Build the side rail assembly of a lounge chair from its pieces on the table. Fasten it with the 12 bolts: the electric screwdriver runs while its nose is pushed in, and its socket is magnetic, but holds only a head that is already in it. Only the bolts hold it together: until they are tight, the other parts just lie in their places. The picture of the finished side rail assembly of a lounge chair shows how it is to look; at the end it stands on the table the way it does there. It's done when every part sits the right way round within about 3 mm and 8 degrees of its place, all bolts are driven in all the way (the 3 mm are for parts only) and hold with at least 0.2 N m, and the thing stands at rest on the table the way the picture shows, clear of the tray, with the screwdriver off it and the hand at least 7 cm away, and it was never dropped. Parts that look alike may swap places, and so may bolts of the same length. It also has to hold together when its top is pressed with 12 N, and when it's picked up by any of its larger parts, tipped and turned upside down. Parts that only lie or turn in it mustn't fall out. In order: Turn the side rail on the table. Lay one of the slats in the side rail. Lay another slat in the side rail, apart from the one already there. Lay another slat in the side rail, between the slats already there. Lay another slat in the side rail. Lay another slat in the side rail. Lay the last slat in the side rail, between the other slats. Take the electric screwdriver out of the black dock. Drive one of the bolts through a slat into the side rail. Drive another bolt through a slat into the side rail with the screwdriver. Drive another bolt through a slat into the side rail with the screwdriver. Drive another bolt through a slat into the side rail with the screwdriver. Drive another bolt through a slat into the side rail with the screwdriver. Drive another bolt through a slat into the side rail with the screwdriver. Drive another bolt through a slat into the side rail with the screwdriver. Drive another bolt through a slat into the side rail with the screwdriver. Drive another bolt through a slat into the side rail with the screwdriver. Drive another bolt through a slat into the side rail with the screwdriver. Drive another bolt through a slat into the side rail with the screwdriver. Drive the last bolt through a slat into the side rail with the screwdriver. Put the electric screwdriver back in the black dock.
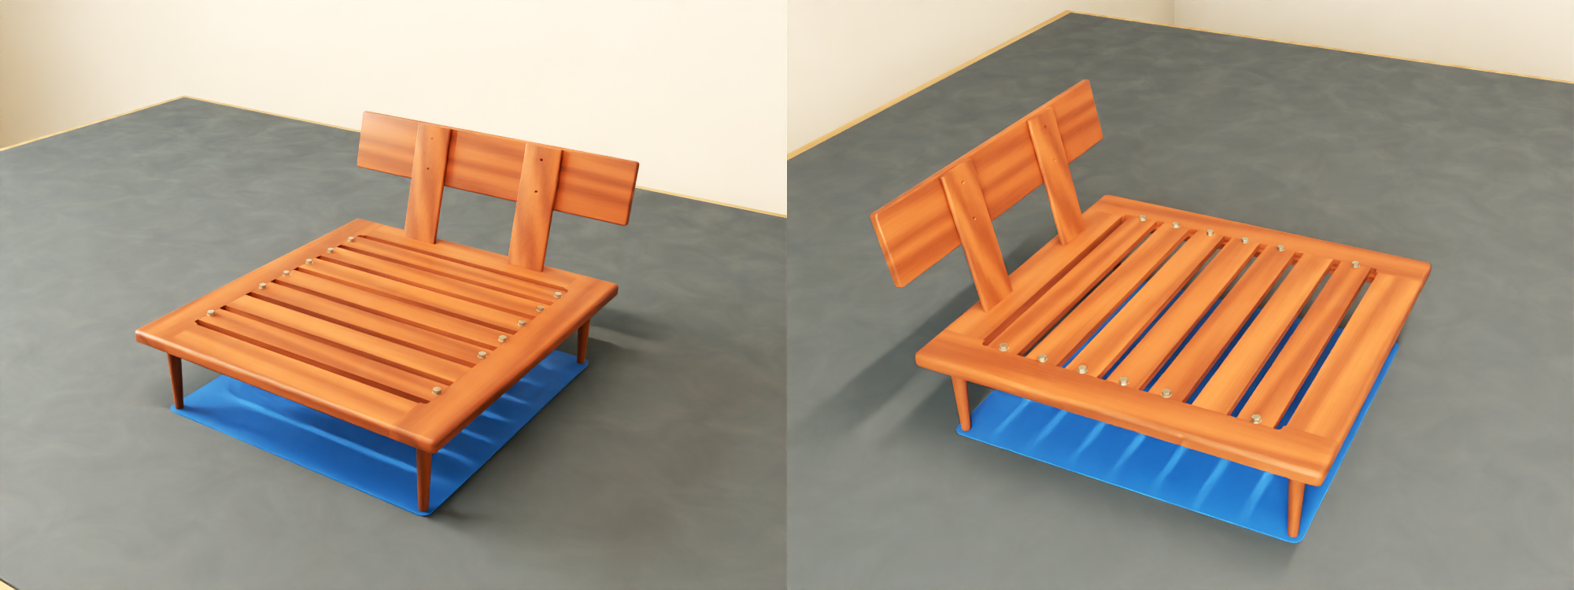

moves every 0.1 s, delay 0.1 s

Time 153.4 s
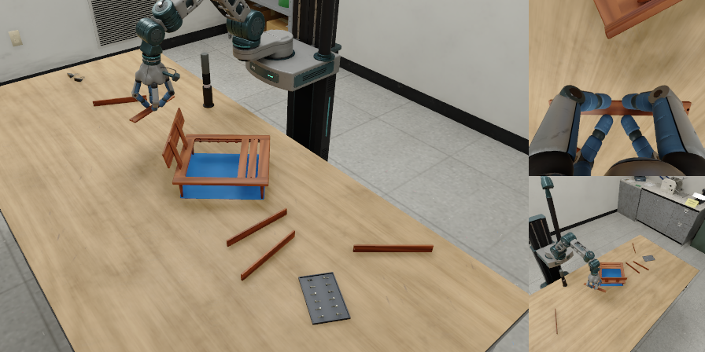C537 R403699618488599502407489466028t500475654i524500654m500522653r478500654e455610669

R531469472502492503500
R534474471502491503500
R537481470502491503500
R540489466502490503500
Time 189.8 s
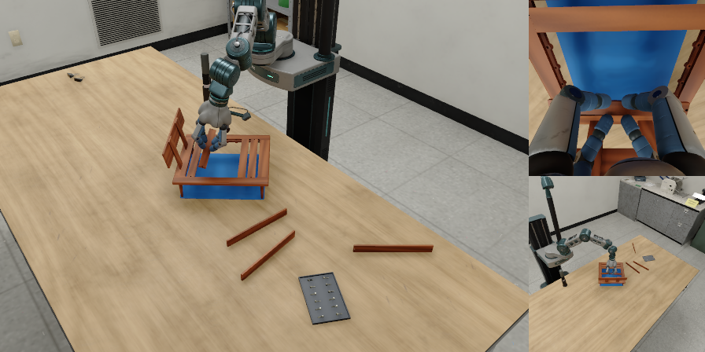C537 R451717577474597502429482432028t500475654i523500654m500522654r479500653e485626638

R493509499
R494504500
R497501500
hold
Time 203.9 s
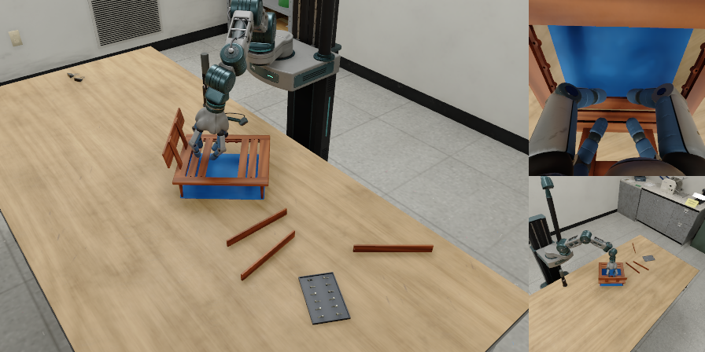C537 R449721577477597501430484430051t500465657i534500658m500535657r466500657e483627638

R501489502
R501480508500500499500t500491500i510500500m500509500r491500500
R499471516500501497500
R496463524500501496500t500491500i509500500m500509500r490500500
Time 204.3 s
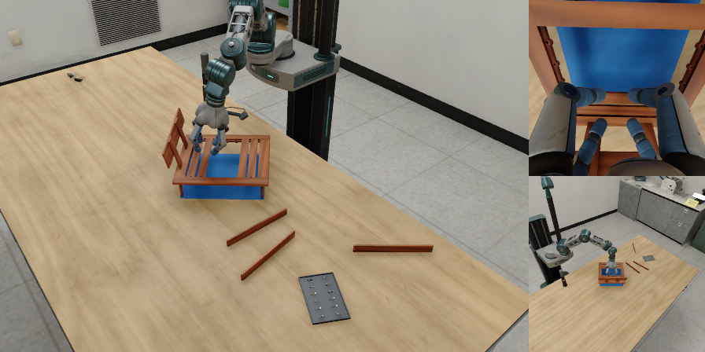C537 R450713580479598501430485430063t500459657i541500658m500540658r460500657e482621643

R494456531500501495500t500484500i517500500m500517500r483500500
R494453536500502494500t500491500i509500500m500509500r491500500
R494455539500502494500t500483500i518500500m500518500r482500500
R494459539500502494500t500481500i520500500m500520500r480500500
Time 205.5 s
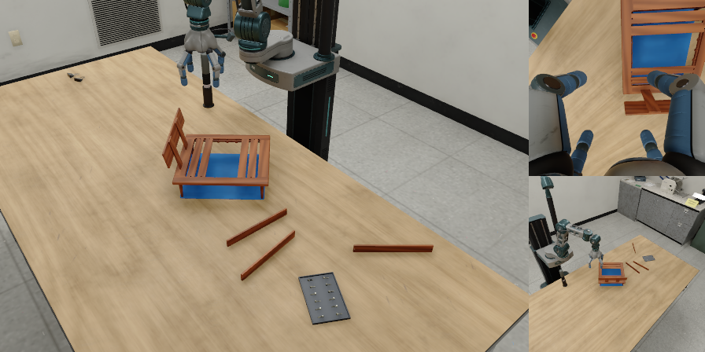C537 R446672618499600499424499435124t500428658i572500657m500571658r429500658e478597683

hold
hold
hold
hold
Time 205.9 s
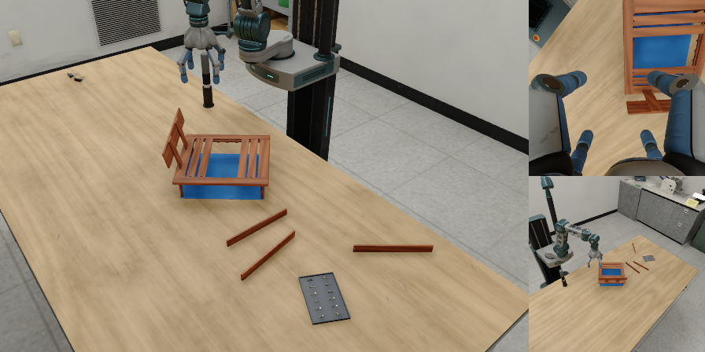C537 R446671619500600500424500435124t500428658i572500657m500571658r429500658e478597683

hold
B500500502
R502499499500499500500 B498500506
R506499497 B496500513
R511499494500498500500 B494500521
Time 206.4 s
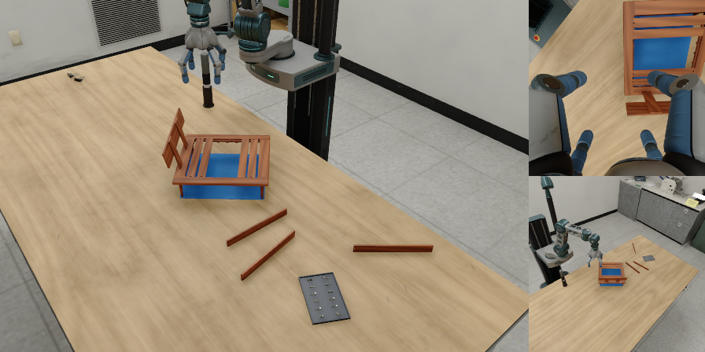C537 R448671618500600500425500434124t500428658i572500657m500571658r428500658e479597683

R514500492500497500500 B492500528
R515500492500496500500 B490500534
R515500493500496500500 B488500540
R514500494500497500500 B486499546
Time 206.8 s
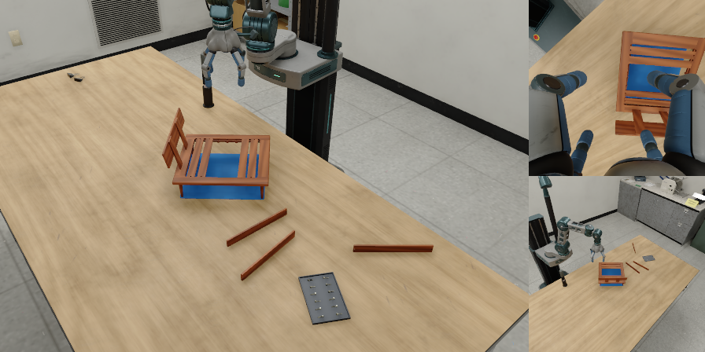C537 R468671612500600500434500425124t500428658i572500657m500571658r428500658e488597681

R514500495500497500500 B484499551
R514499496500497501500 B482499556
R512500497500498500500 B481499560
R512500498500498500500 B480499566
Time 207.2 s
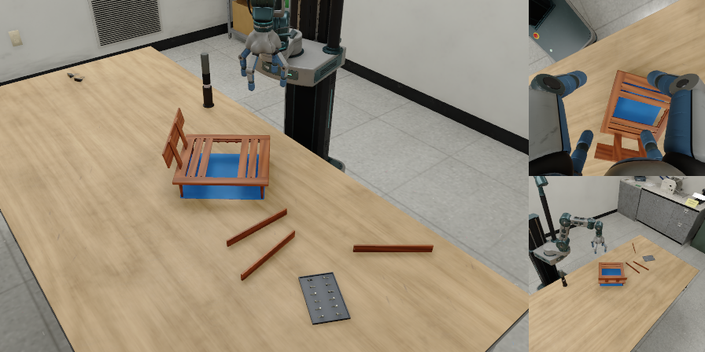C537 R505671609500600500453500412124t500428658i572500657m500571658r428500658e509597681

R511500498500498500500 B479499570
R511499500500498500500 B477498574
R510500500500498500500 B476498577
R509500501499498500500 B476498579
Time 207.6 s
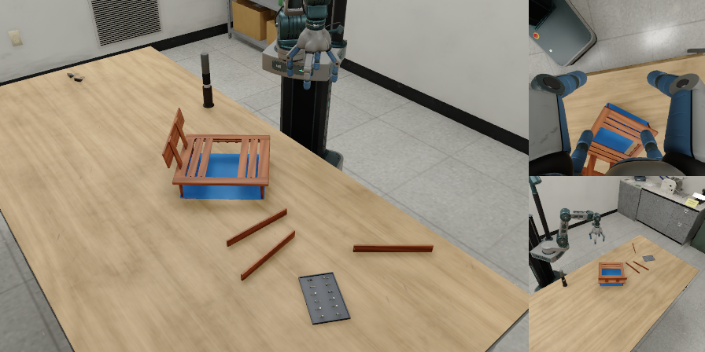C537 R547671616500600500477500403124t500428658i572500657m500571658r428500658e532597686

R506500501 B475498580
R505499501500499500500 B474498582
R504499502 B474498583
R503500501500499500500 B474498584
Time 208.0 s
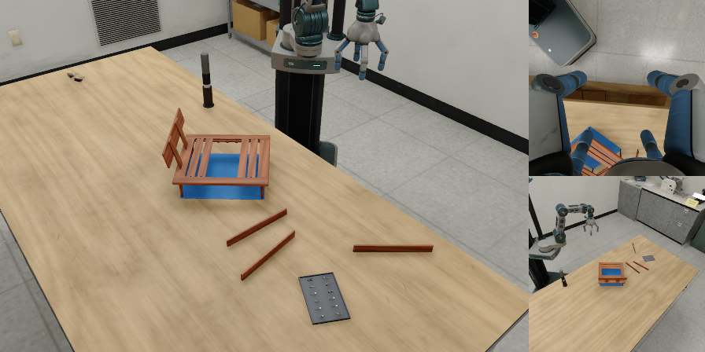C537 R587671636500600500504500400124t500428658i572500657m500571658r428500658e554597699

B475498583
B475498582
B475498581
R498500499 B475498579
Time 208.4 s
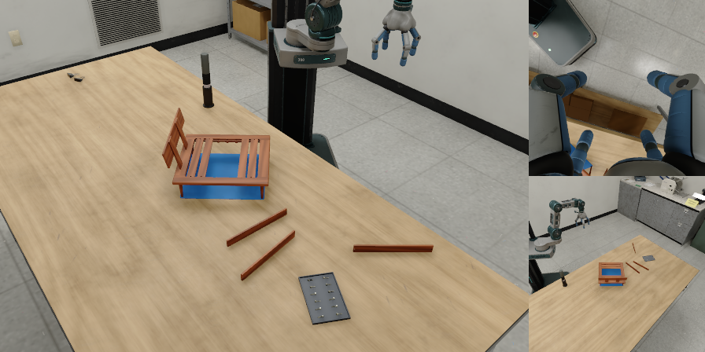C537 R620671664500600500529500404124t500428658i572500657m500571658r428500658e571597717

R496500498500501500500 B476498577
R495500496 B477498574
R494500495500501500500 B478498570
R494499494500502500500 B480498565
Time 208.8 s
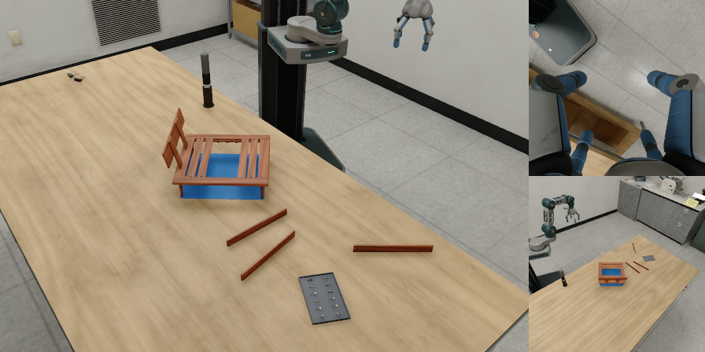C537 R640671695500600500549500413124t500428658i572500657m500571658r428500658e582597737

R493499493 B481498561
R493500492500502500500 B482498557
R493500492500502500500 B484499551
R492500490500502500500 B486499545
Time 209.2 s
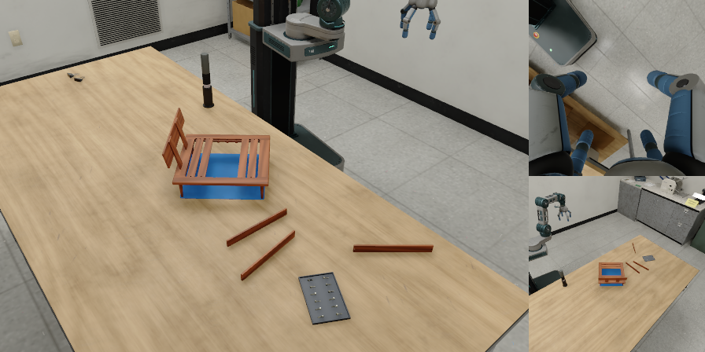C537 R650671719500600500562500421124t500428658i572500657m500571658r428500658e586597752

R492501488500503500500 B488499541
R493500489 B489499536
R493500489500502500500 B491499529
R492500487500503500500 B493499522
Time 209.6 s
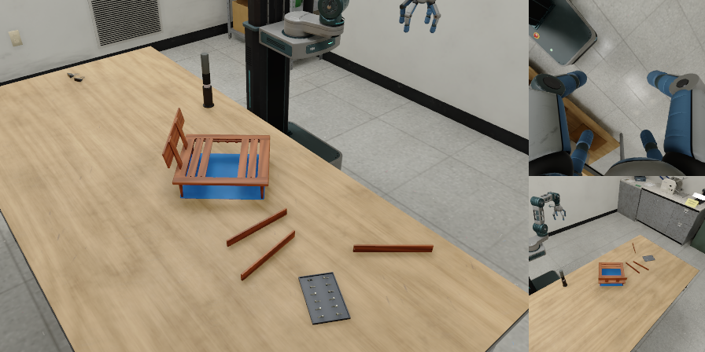C537 R652671731500600499567500426124t500428658i572500657m500571658r428500658e587597759

R492500485501504500500 B496499515
R492500486501503500500 B498499508
R492500486500503500500 B500499503
R493500488500503500500 B505499501
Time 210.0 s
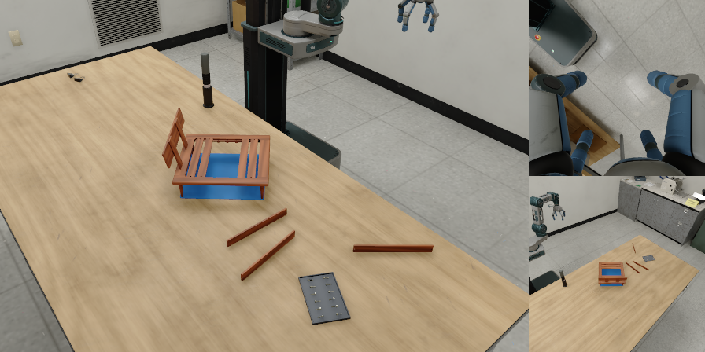C537 R650671731500600500567500425124t500428658i572500657m500571658r428500658e586597762

R496500492 B511499501
R499501495500501500500 B518499503
R500500499 B523499504
R501500501 B529500506
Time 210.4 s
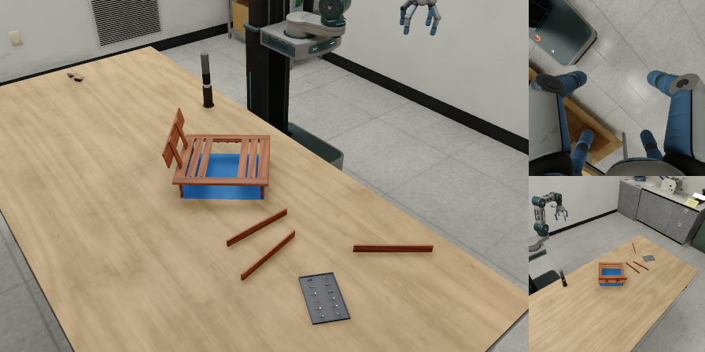C537 R653671722500600500564500423124t500428658i572500657m500571658r428500658e589597754

R502500503500499500500 B535500507
B540500507
B545500506
R500500500 B550500506
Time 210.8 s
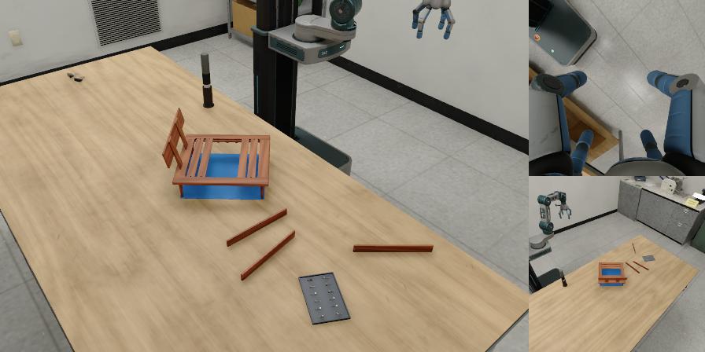C537 R663671712500600500565500424124t500428658i572500657m500571658r428500658e597597746

B554501506
B558501506
B561501505
R500500498 B565501503
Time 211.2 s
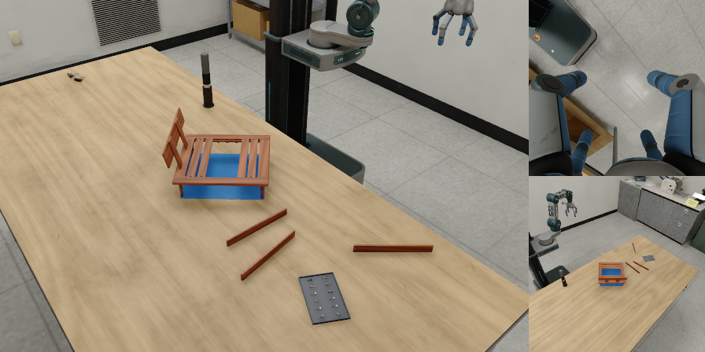C537 R681671691500600500565500424124t500428658i572500657m500571658r428500658e617597723

B568501503
R500500498500501500500 B569501502
R499500499 B571501502
R499500499 B572501501
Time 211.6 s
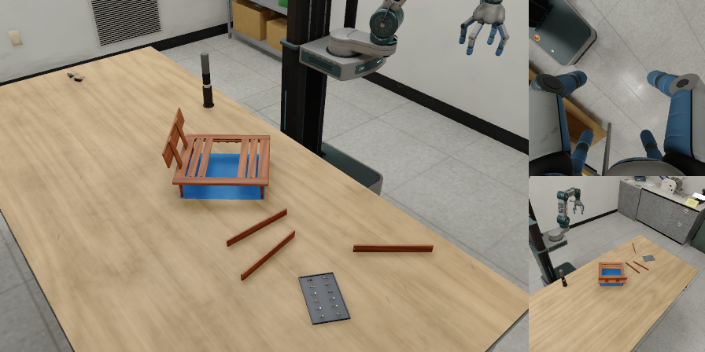C537 R698671671500600500565500424124t500428658i572500657m500571658r428500658e631597706

R500501498 B573501500
R499500498 B573501500
B572501499
R499500499 B571501499
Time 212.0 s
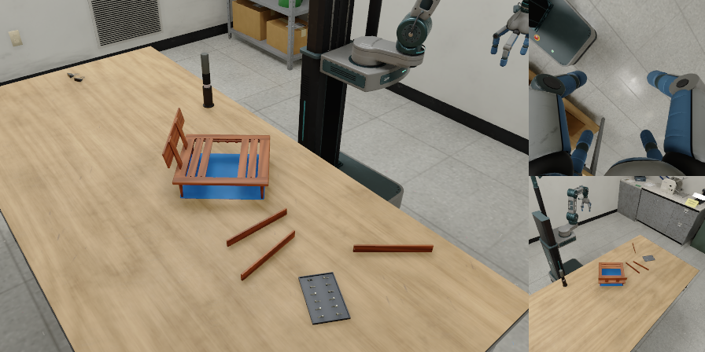C537 R722671644500600500565500424124t500428658i572500657m500571658r428500658e657597676

R499500499 B570501498
R499500499500501500500 B568500498
B566500498
B563500500
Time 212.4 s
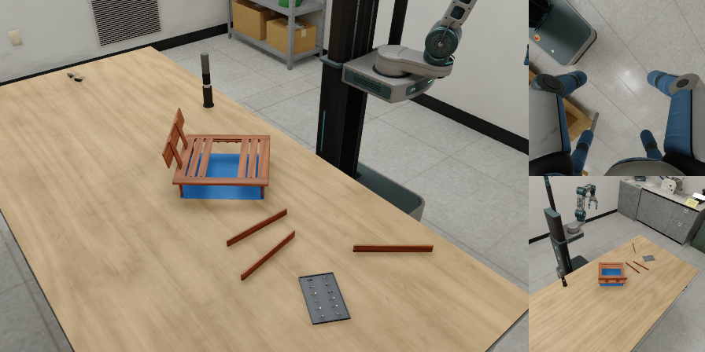C537 R739671623500600500565500424124t500428658i572500657m500571658r428500658e672597658

R500500501500499500500 B559500501
B555500500
B551500500
B546500500
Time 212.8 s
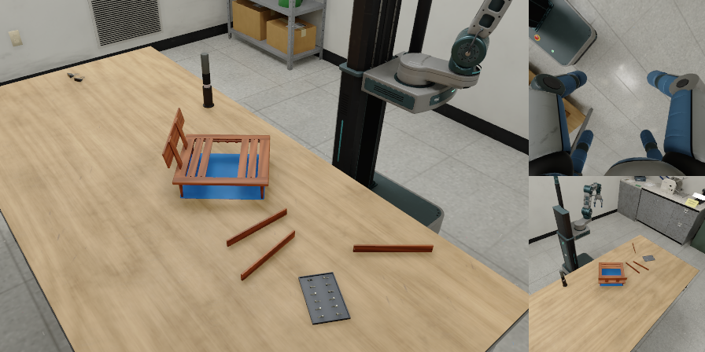C537 R757671602500600500565500424124t500428658i572500657m500571658r428500658e693597634

B541500500
B536500500
B531500500
B525500500
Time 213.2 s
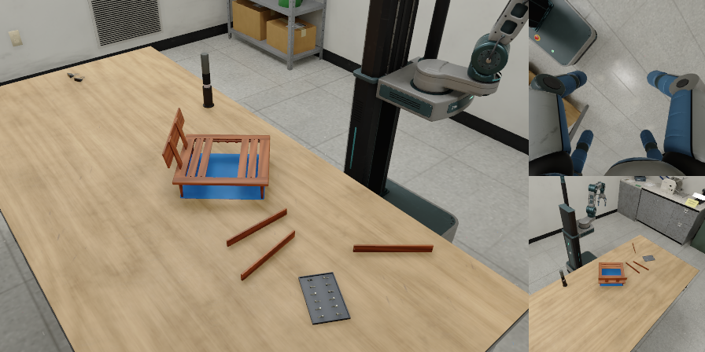C537 R767671591500600500565500424124t500428658i572500657m500571658r428500658e702597624

B519500501
B513500501
B507500500
B502500498
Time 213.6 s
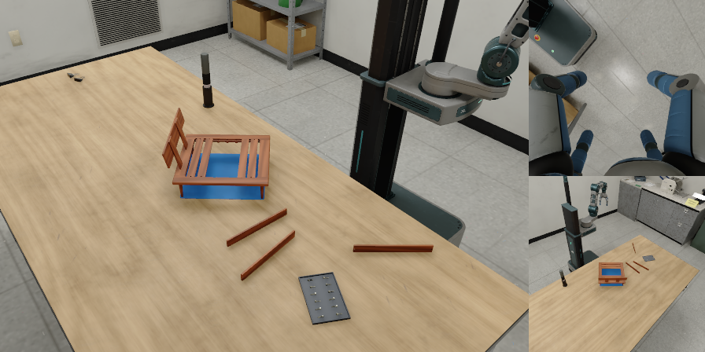C537 R772671585500600500565500424124t500428658i572500657m500571658r428500658e708597617

R499499499500501500500 B501500494
R497499495500502500500 B503500487
R494500489500502500500 B506500479
R491500486500503500500 B508500472
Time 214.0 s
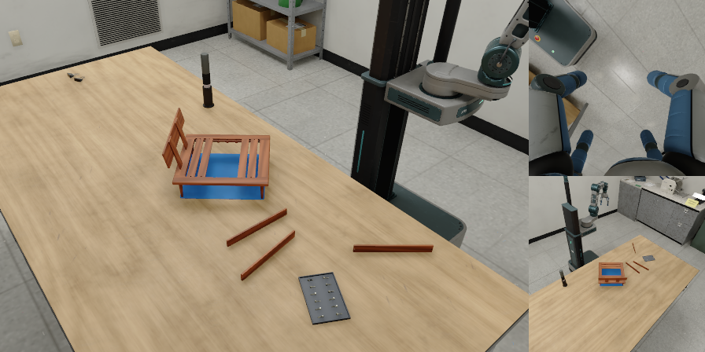C537 R769671578500600500561500421124t500428658i572500657m500571658r428500658e707597613

R490500486500503500500 B510500466
R491500488500503500500 B511500461
R491500488500503500500 B513500455
R490500489500503500500 B515500449
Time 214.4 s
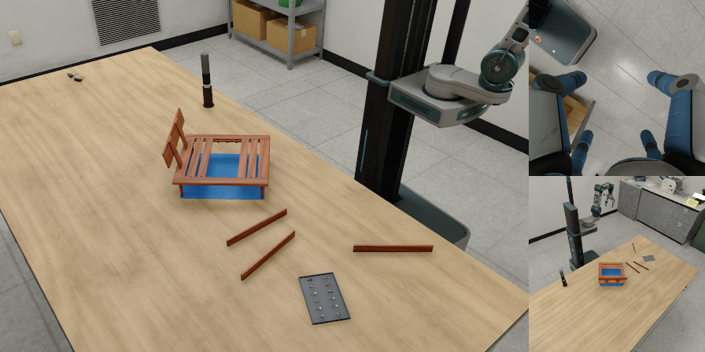C537 R757671556500600500548500412124t500428658i572500657m500571658r428500658e702597601

R490500489500503500500 B517500443
R490500490500503500500 B518499437
R490500491500503500500 B519499432
R490500493 B521499429
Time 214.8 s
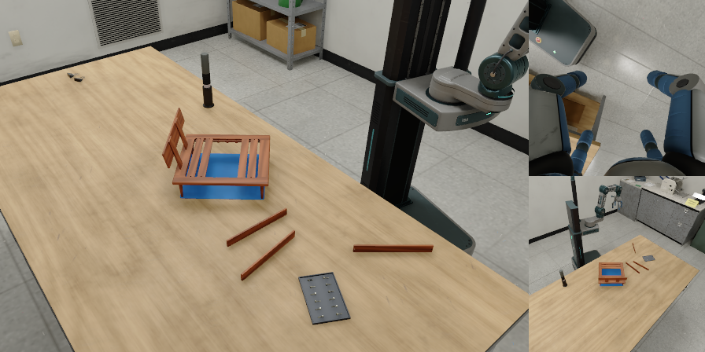C537 R739671532500600500529500404124t500428658i572500657m500571658r428500658e696597590

R492500495500502500500 B522499426
R492500495500502500500 B523499422
R491500496500502500500 B523498418
R491500497 B524498416
